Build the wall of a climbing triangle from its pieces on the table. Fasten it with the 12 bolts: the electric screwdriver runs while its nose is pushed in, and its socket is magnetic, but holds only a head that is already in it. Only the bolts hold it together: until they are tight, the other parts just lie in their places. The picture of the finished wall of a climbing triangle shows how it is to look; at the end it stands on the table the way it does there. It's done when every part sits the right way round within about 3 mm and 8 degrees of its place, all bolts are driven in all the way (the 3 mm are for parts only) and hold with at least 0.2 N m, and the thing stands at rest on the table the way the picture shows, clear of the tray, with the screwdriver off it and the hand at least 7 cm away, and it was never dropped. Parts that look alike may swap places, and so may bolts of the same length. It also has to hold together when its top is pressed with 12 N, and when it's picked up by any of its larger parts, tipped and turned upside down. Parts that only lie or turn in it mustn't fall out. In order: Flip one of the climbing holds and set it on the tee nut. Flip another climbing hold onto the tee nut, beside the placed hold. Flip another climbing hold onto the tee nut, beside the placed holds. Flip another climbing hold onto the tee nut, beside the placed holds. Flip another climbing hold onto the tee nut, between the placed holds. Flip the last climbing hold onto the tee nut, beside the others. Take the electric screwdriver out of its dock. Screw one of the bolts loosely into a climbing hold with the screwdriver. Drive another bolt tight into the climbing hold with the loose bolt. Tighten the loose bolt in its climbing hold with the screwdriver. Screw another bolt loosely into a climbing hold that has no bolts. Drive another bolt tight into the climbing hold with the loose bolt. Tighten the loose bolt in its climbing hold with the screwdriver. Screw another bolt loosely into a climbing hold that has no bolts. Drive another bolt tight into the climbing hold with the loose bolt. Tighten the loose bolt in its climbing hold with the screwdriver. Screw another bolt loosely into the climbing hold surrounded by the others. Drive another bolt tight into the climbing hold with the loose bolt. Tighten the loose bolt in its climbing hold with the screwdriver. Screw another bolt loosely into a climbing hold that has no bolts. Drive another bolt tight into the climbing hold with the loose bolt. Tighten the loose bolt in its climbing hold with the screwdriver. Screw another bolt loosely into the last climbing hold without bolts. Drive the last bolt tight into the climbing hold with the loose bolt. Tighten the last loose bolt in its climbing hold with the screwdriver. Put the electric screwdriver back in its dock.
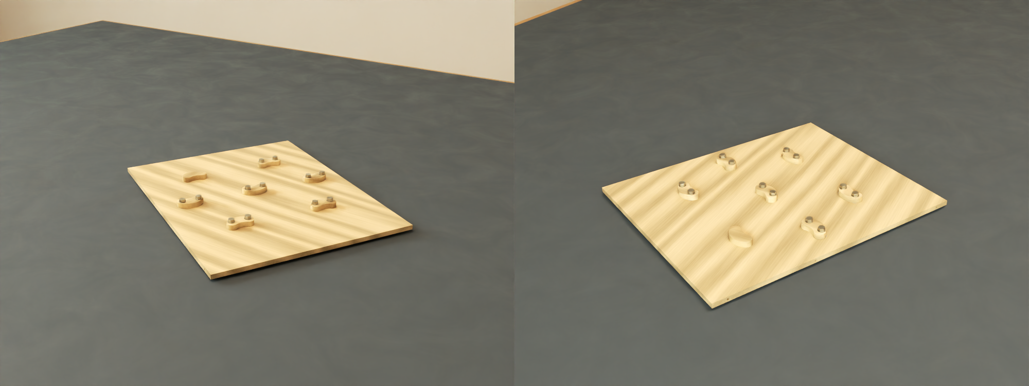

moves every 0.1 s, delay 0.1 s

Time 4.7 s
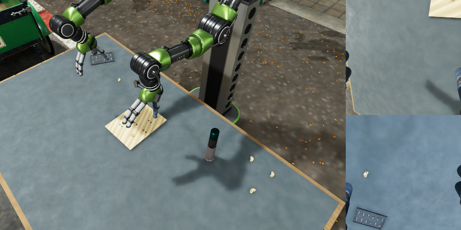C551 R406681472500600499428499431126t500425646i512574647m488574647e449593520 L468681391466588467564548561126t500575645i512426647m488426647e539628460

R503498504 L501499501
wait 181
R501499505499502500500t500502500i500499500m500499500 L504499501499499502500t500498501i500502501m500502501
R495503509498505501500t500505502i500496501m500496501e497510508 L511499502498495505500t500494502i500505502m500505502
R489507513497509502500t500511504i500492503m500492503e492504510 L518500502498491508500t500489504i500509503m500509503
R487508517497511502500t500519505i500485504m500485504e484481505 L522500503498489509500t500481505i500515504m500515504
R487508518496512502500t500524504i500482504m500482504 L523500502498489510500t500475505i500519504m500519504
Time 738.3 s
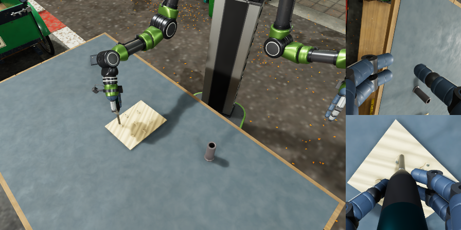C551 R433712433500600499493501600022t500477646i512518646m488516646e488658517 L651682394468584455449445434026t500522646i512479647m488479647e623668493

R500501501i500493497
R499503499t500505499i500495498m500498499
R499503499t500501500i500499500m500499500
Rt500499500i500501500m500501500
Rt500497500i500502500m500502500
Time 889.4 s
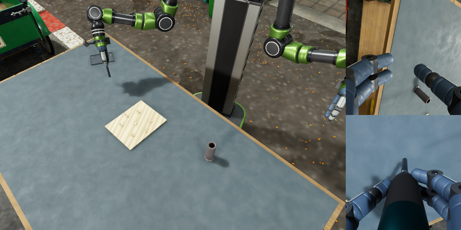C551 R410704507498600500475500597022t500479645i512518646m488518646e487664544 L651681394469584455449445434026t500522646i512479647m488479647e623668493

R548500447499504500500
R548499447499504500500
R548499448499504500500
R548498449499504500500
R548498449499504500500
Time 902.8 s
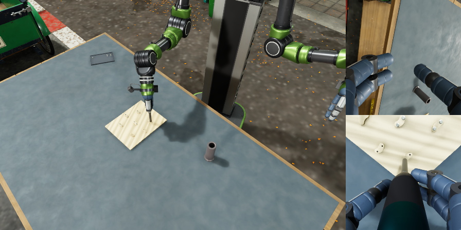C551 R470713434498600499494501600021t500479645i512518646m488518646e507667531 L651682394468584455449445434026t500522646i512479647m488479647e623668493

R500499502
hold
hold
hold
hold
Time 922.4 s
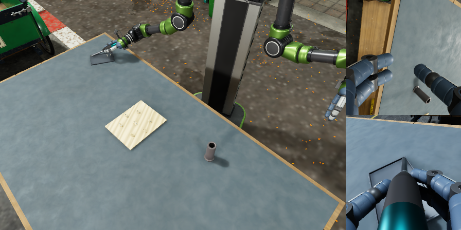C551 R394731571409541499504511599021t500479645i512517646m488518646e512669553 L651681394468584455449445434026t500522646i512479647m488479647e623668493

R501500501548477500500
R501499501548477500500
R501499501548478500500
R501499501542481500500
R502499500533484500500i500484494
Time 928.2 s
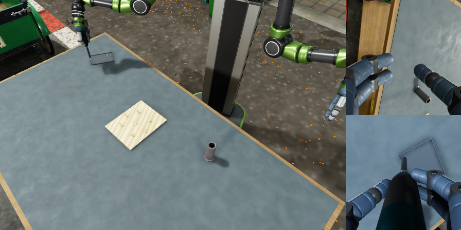C551 R371704553499600500511500599021t500479645i512517646m488518646e459650559 L651681394469584455449445434026t500522646i512479647m488479647e623668493

hold
hold
hold
hold
hold
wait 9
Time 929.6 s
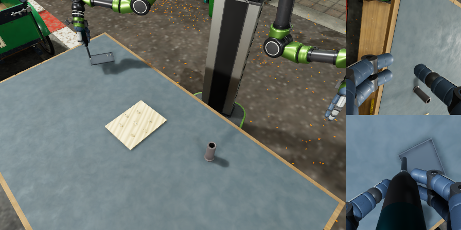C551 R371704553499600500511500599021t500479645i512517646m488518646e459650559 L651681394469584455449445434026t500522646i512479647m488479647e623668493

hold
hold
hold
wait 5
R505497497
R510497491
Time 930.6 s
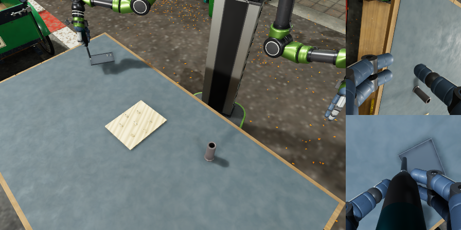C551 R371704553499600500511500599021t500479645i512517646m488518646e459650559 L651681394469584455449445434026t500522646i512479647m488479647e623668493

R519497481499499500500
R528497470
R536498461500498500500
R542498454500498500500
R546498451500498500500
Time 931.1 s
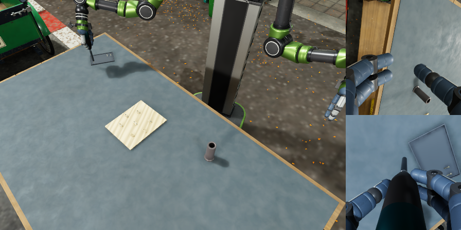C551 R379704543499600499510501600021t500479645i512517646m488518646e466655555 L651681394469584455449445434026t500522646i512479647m488479647e623668493

R548497449499498500500
R548497449499497499500
R548498449
R548499448500497499500
R549499448
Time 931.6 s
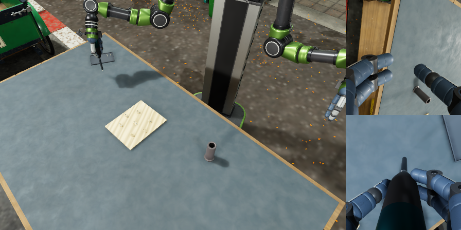C551 R397704523499600499507501600021t500479645i512517646m488518646e482663549 L651681394469584455449445434026t500522646i512479647m488479647e623668493

R549499448500498500500
R549499448499498500500
R548499447499498499500
R547499448499497499500
R547499448
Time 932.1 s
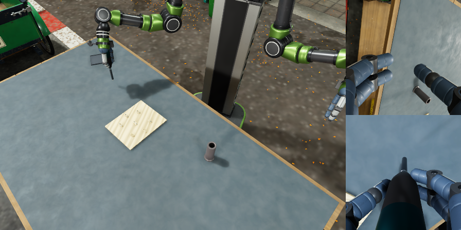C551 R415704502499600499504501600021t500479645i512517646m488518646e496667545 L651682394469584455449445434026t500522646i512479647m488479647e623668493

R547499449499497500500
R547499449
R547498448499498500500
R547499447499498499500
R547499447499498499500
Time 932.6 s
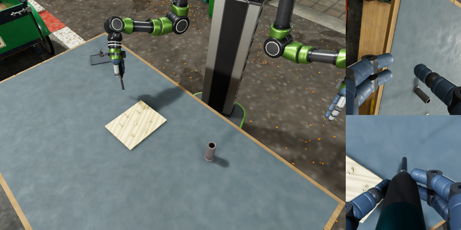C551 R433704481499600499501501600021t500479645i512517646m488518646e504668544 L651682394469584455449445434026t500522646i512479647m488479647e623668493

R547500447499497499500
R547500448
R547500448499497500500
R547500448
R548500448499498500500
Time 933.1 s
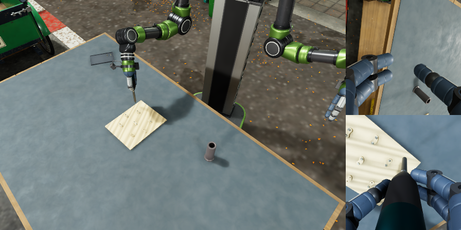C551 R450705460500600499497501600021t500479645i512517646m488518646e507668541 L651682394469584455449445434026t500522646i512479647m488479647e623668493

R548499448499498499500
R546500451499498499500
R541502457499498499500
R532504466499498500500
R523505477
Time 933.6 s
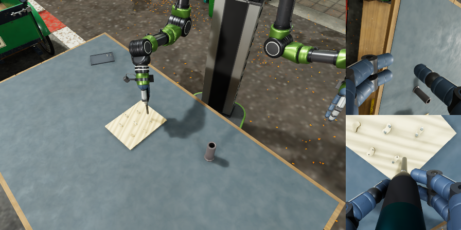C551 R467705440501600499495501600021t500479645i512517646m488518646e507667535 L651682394468584455449445433026t500522646i512479647m488479647e623668493

R514504487
R507502494
Ri500485494
hold
hold
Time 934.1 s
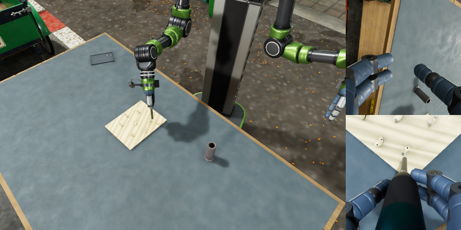C551 R472707435500600498494502600021t500479645i512517646m488518646e507667532 L651682394468584455449445434026t500522646i512479647m488479647e623668493

hold
hold
hold
hold
hold
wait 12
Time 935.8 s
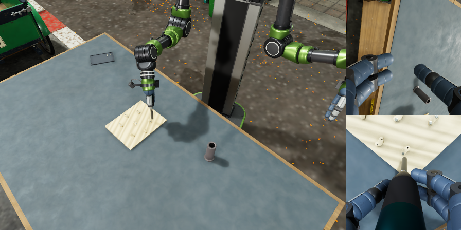C551 R472707435501600498494502600021t500479645i512517646m488518646e507667532 L651682394468584455449445434026t500522646i512479647m488479647e623668493

hold
R499499502
R496500502
R492501504
R489502505
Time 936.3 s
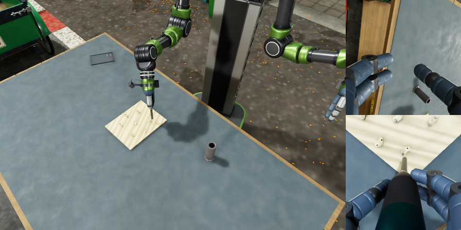C551 R472708436501600498494502600021t500479645i512517646m488518646e507667532 L651682394468584455449445434026t500522646i512479647m488479647e623668493

R488502506
R489502505
R490502504
R492503503
R495503501
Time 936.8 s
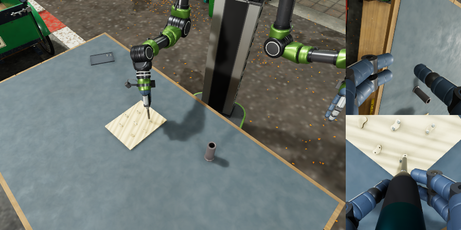C551 R467709437501600498494502600021t500479645i512517646m488518646e506667532 L651682394468584455449445434026t500522646i512479647m488479647e623668493

R499502501
R501500501
R501500502
R500500503
R499499502
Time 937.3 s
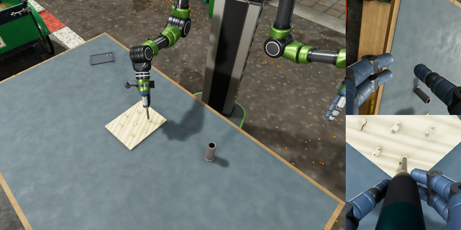C551 R467710437501600498494502600021t500479645i512517646m488518646e506667532 L651682394468584455449445434026t500522646i512479647m488479647e623668493

R498498500
R500498500
R502498501
R502498503
R501498504
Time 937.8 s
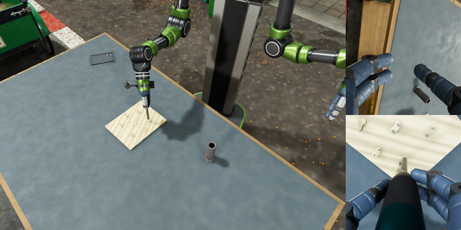C551 R467710437501600498494502600021t500479645i512517646m488518646e506667532 L651682394468584455449445434026t500522646i512479647m488479647e623668493

R498498502
R497498500
R499498499
R502499499
R502500501
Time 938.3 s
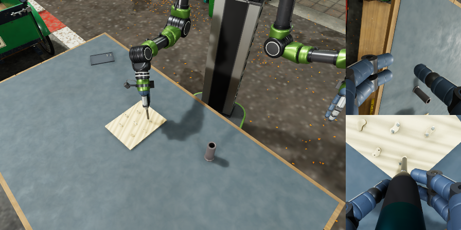C551 R467710437501600498494502600021t500479645i512517646m488518646e506667532 L651682394468584455449445434026t500522646i512479647m488479647e623668493

R501501502
hold
hold
hold
hold
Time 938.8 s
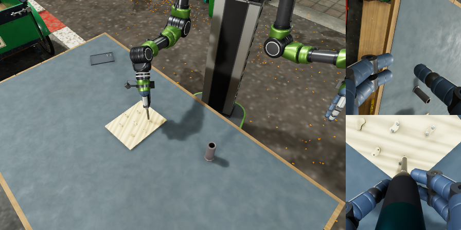C551 R467710437501600498494502600021t500479645i512517646m488518646e506667532 L651682394468584455449445434026t500522646i512479647m488479647e623668493

hold
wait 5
R500499501
R499500501
R499501500
R500501500
